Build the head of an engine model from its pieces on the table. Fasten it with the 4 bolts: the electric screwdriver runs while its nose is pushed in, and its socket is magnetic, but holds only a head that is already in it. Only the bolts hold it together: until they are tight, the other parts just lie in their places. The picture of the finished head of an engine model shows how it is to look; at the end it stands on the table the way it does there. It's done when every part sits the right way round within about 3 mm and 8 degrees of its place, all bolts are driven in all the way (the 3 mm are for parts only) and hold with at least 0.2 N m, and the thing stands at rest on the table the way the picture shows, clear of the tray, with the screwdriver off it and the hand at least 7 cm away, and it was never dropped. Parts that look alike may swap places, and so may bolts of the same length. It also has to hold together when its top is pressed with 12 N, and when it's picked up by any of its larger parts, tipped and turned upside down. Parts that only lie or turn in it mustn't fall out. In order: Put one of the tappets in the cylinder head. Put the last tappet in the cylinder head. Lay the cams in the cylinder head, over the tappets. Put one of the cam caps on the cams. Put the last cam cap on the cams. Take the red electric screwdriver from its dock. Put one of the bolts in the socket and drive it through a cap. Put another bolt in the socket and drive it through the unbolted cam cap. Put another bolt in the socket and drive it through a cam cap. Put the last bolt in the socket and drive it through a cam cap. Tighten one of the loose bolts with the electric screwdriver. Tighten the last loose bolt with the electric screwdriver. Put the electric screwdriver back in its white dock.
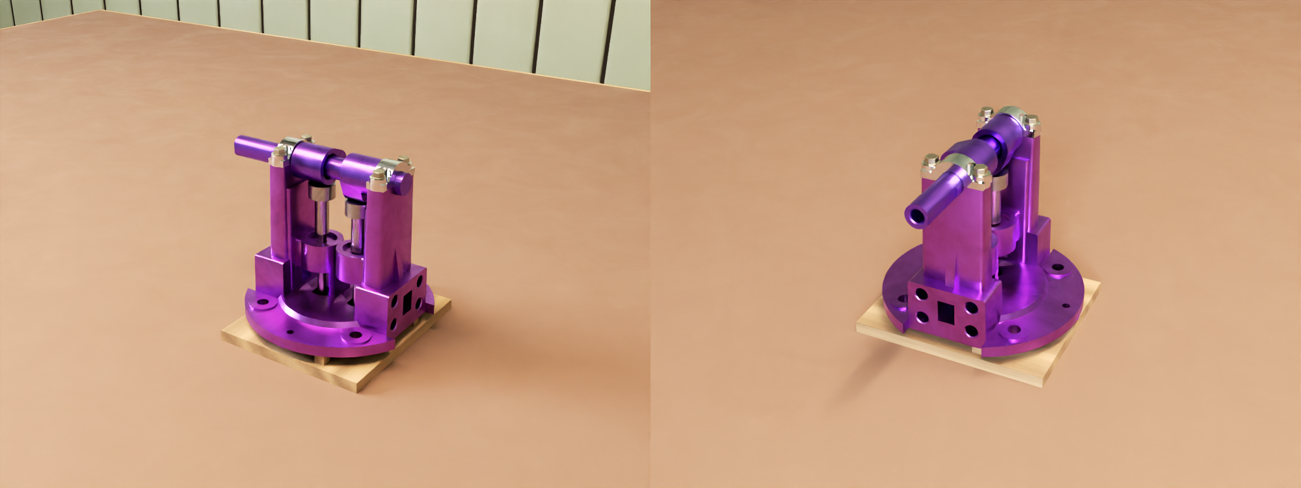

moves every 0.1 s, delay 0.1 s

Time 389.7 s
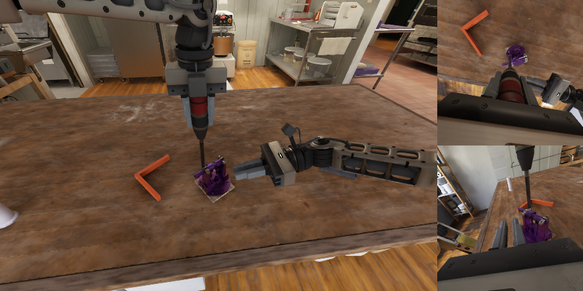C540 R511587323403522488488500599012e613551282 L490558336499600500599501512037e437496288

L500503499
L500504500
L500505500
L500505500
L500506500
hold
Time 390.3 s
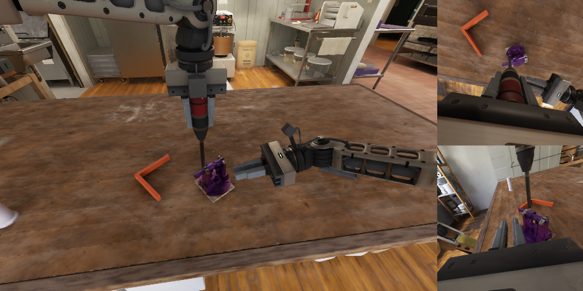C540 R511587323403522488488500599012e613551282 L490559336499600501599501513037e437496288

hold
L500505499
hold
hold
hold
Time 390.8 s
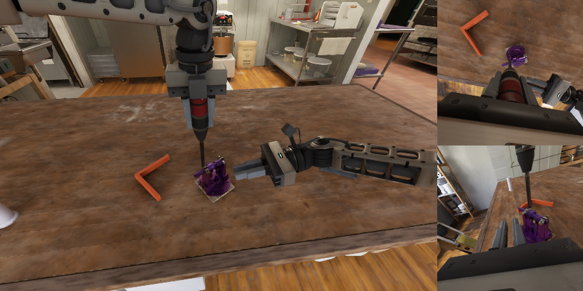C540 R511587323403522488488500599012e613551282 L490559336499600501599501513037e437496288

hold
hold
hold
hold
hold
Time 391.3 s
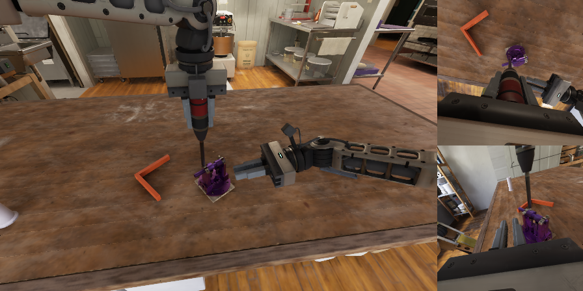C540 R511587323403522488488500599012e613551282 L490559336499600501599501513037e437496288

hold
hold
hold
hold
hold
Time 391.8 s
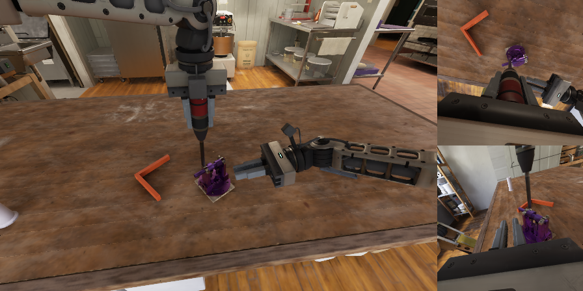C540 R511587323403522488488500599012e613551282 L490559336499600501599501513037e437496288

hold
hold
hold
hold
hold
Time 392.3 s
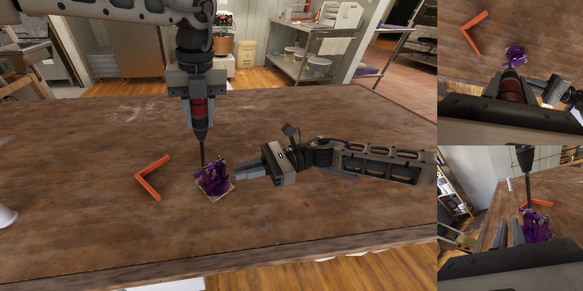C540 R511587323403522488488500599012e613551282 L490559336499600501599501513037e437496288

hold
hold
hold
hold
hold
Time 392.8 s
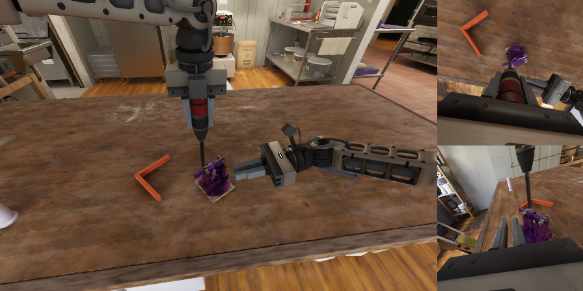C540 R511587323403522488488500599012e613551282 L490559336499600501599501513037e437496288

hold
hold
hold
hold
hold
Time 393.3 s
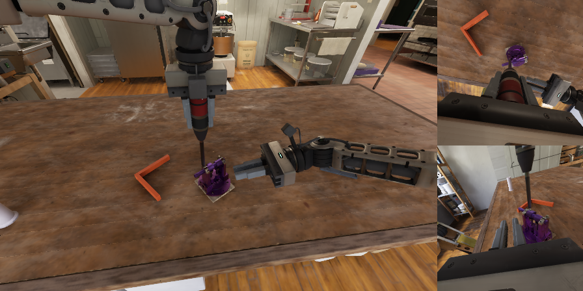C540 R511587323403522488488500599012e613551282 L490559336499600501599501513037e437496288

hold
hold
hold
hold
L500503500
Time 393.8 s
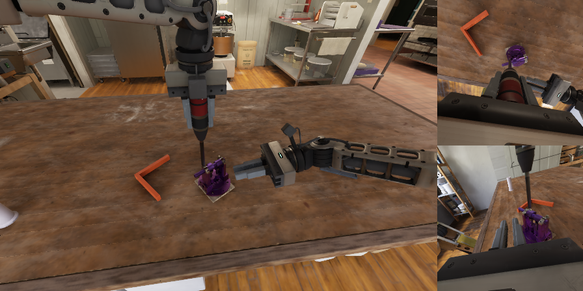C540 R511587323403522488488500599012e613551282 L490559336499600501599501513037e437496288

L500501499
L500500499
L500498499
L500497500
L501497500
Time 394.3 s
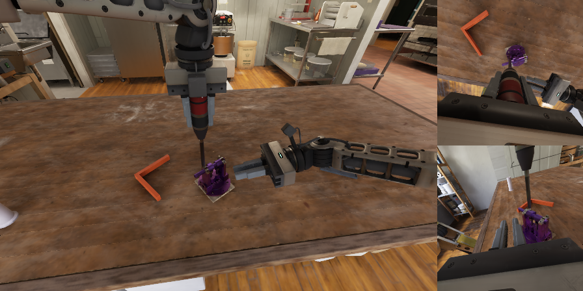C540 R511587323403522488488500599012e613551282 L490558336499600501599501513037e437496287

L501496500
hold
hold
hold
hold
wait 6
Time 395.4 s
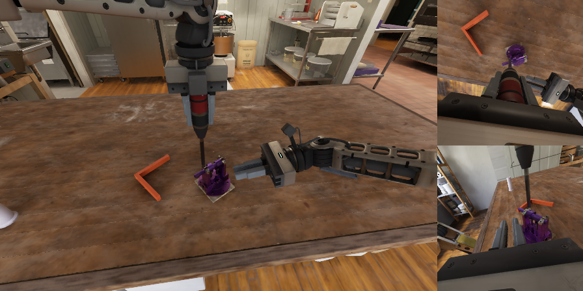C540 R511587323403522488488500599012e613551282 L490557336499600500599501512037e437496287

hold
hold
hold
hold
hold
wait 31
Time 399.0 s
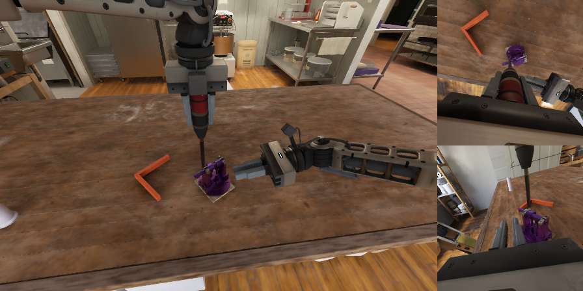C540 R511587323403522488488500599012e613551282 L490557336499600500599501512037e437496287

hold
hold
hold
hold
hold
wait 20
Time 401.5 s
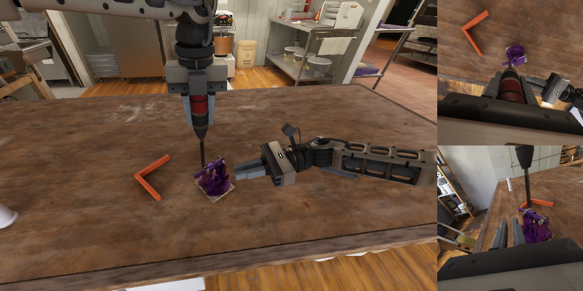C540 R511587323403522488488500599012e613551282 L490557336499600500599501512037e437496287

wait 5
L500500500
hold
L499501500
L499501500
L500501500
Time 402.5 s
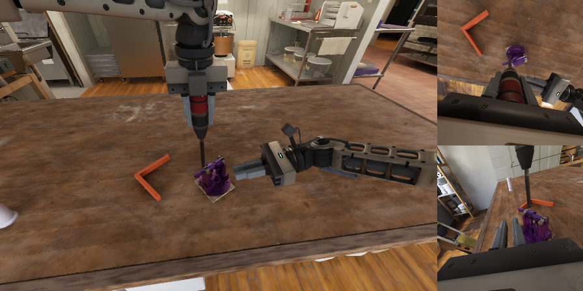C540 R511587323403522488488500599012e613551282 L490558336499600500599501512037e437496287

L501501500
L501502500
hold
hold
hold
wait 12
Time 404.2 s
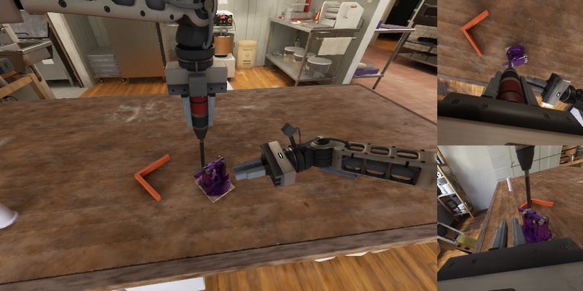C540 R511587323403522488488500599012e613551282 L490558336499600500599501513037e437496288

hold
hold
hold
hold
hold
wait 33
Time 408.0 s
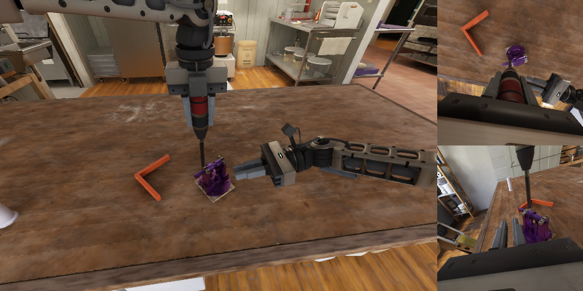C540 R511587323403522488488500599012e613551282 L490558336499600500599501513037e437496288

hold
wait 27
L500501500
L500499499
L500498499
L500496499
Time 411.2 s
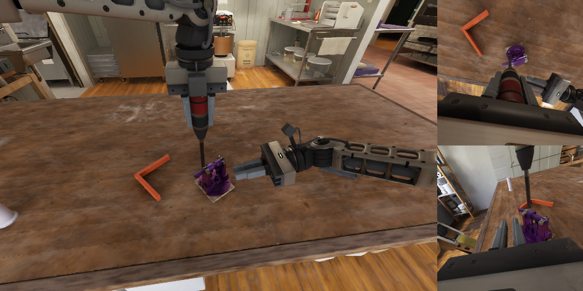C540 R511587323403522488488500599012e613551282 L490558336499600500599501512037e437496288

hold
hold
hold
hold
hold
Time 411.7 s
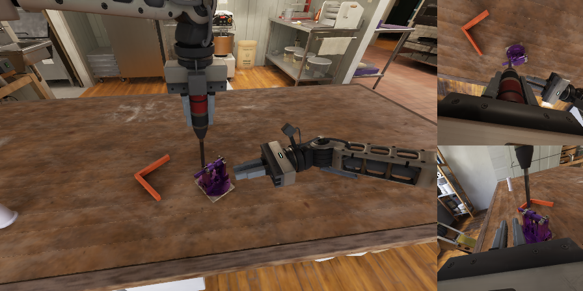C540 R511587323403522488488500599012e613551282 L490557335499600500599501512037e437496287

hold
hold
hold
hold
hold
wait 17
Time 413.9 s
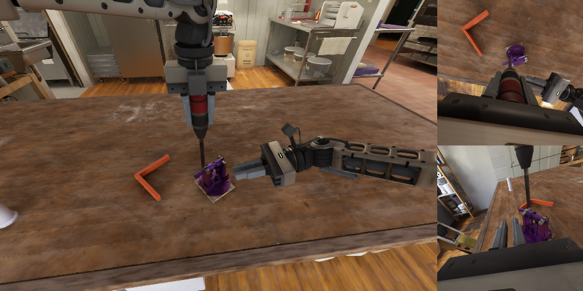C540 R511587323403522488488500599012e613551282 L490557335499600500599501512037e437496287

hold
hold
hold
hold
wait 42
L500499500
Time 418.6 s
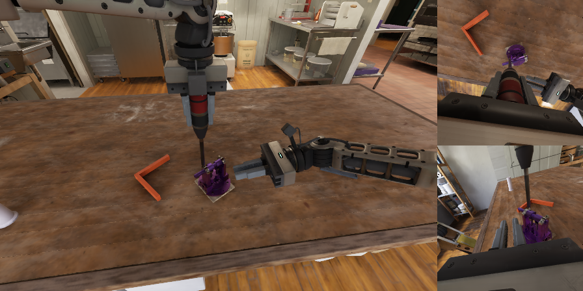C540 R511587323403522488488500599012e613551282 L490557335499600500599501512037e437496287

L500500501
hold
L500500500
L500500499
L500501499
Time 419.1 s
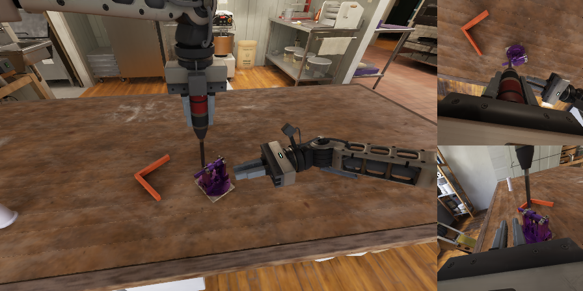C540 R511587323403522488488500599012e613551282 L490558336499600500599501512037e437496287

L500501500
hold
L500500500
hold
L500501500
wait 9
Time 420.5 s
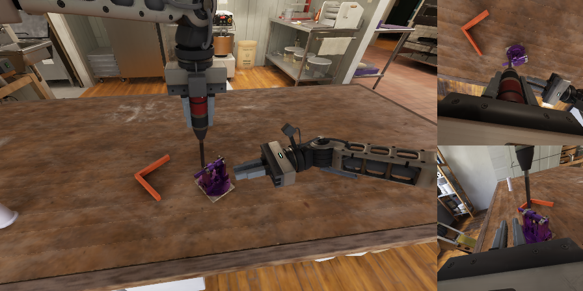C540 R511587323403522488488500599012e613551282 L490558336499600500599501512037e437496288

hold
hold
hold
hold
hold
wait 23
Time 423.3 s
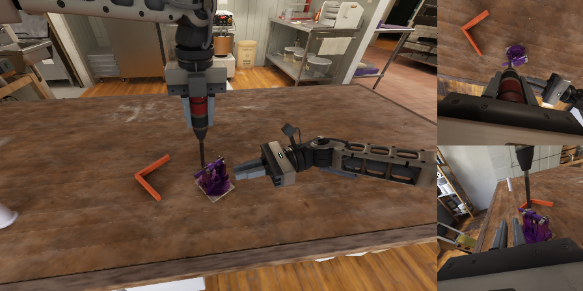C540 R511587323403522488488500599012e613551282 L490558336499600500599501512037e437496288

hold
hold
hold
hold
hold
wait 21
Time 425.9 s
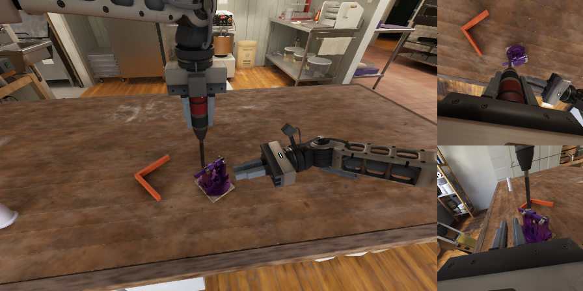C540 R511587323403522488488500599012e613551282 L490558336499600500599501512037e437496288

hold
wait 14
L500503500
L500504500
L500504500
L500504500
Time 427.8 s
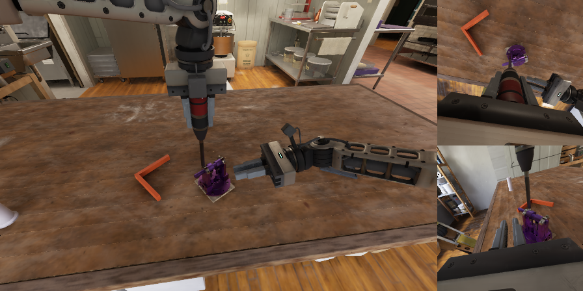C540 R511587323403522488488500599012e613551282 L490559336499600501599501512037e437496288

L500505500
hold
hold
hold
hold
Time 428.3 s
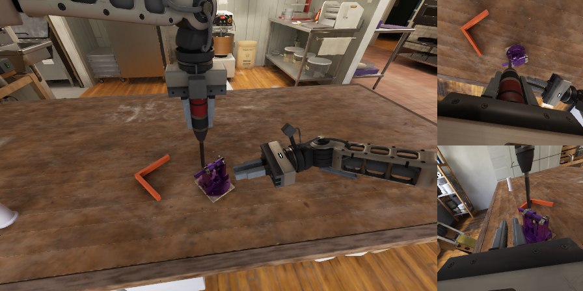C540 R511587323403522488488500599012e613551282 L490559336499600501599501513037e437497288

hold
hold
hold
hold
hold
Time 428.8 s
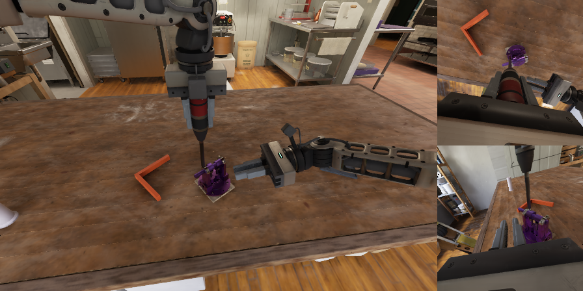C540 R511587323403522488488500599012e613551282 L490559336499600501599501513037e437497288

hold
hold
hold
hold
hold
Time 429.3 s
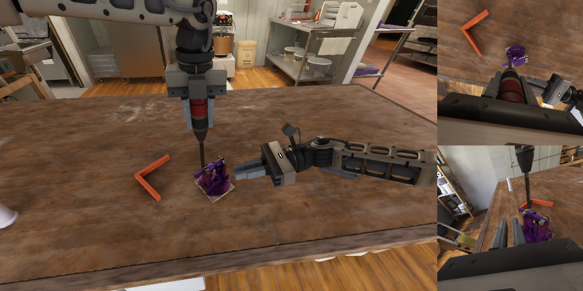C540 R511587323403522488488500599012e613551282 L490559336499600501599501513037e437497288

hold
hold
hold
hold
hold
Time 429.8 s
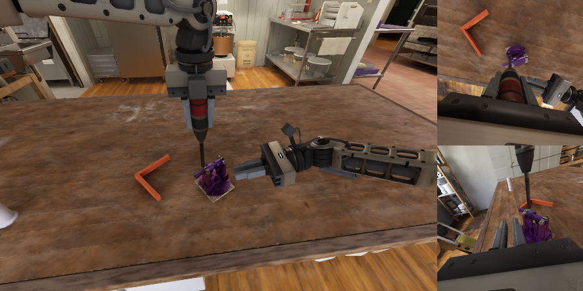C540 R511587323403522488488500599012e613551282 L490559336499600501599501513037e437497288

hold
hold
hold
hold
hold
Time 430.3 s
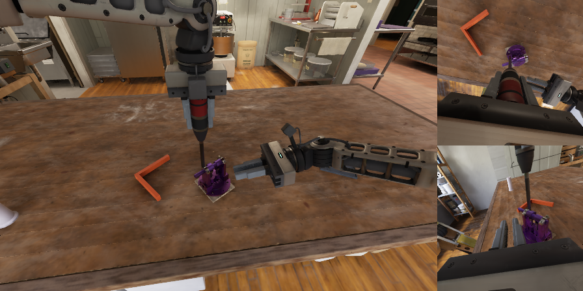C540 R511587323403522488488500599012e613551282 L490559336499600501599501513037e437497288

hold
hold
hold
hold
hold
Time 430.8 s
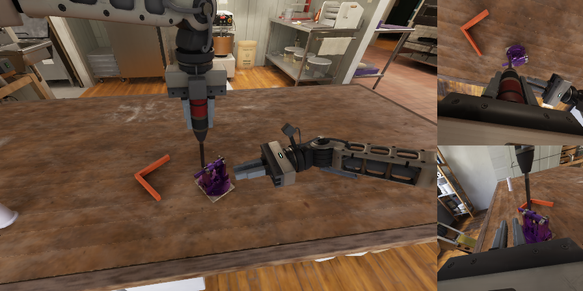C540 R511587323403522488488500599012e613551282 L490559336499600501599501513037e437497288

hold
hold
hold
hold
hold
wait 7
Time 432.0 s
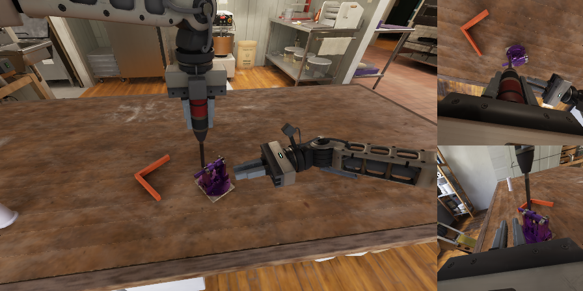C540 R511587323403522488488500599012e613551282 L490559336499600501599501513037e437497288

hold
hold
hold
hold
hold
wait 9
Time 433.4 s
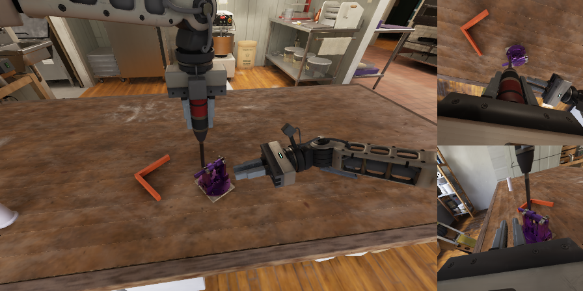C540 R511587323403522488488500599012e613551282 L490559336499600501599501513037e437497288

hold
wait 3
R501500501
R509498502 L500501501
R517496503498500500500 L500500501
R522498505491502497500 L500498500
